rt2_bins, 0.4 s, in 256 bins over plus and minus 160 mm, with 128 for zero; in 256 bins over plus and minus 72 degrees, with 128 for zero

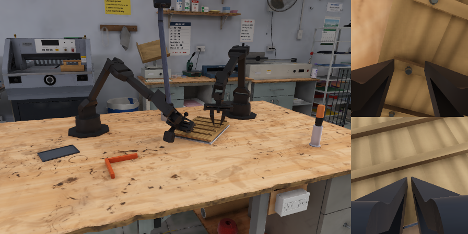R 330 -4 796, -37 65 -67, 87 49 0, 4. L 291 174 805, 0 0 -100, -53 -85 0, 28. Camera 1417 -471 1230, -90 33 -29, 34 94 1

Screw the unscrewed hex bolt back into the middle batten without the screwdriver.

0 128 128 128 128 128 128 241 128 128 128 128 128 191 146
